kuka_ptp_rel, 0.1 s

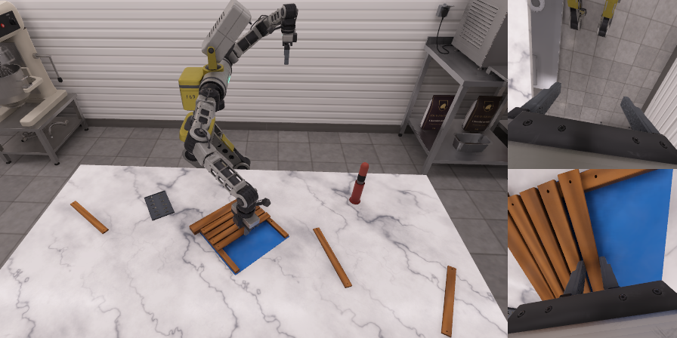R joints 81 92 -105 54 -74 80 -83, 234 -689 34, -10 11 -99, 66 -73 -15, 26. L joints 125 22 -81 81 121 -115 68, 394 83 418, 0 0 -100, 0 100 0, 110. Torso joints 342. Base. Camera 327 -1432 987, -5 76 -65, 100 6 -1

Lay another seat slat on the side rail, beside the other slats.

R: PTP_REL {A1 -0.06, A2 -0.06, A3 -0.06, A4 -0.11, A5 0.10, A6 -0.07, A7 -0.05}
R: GRIP(22.5)
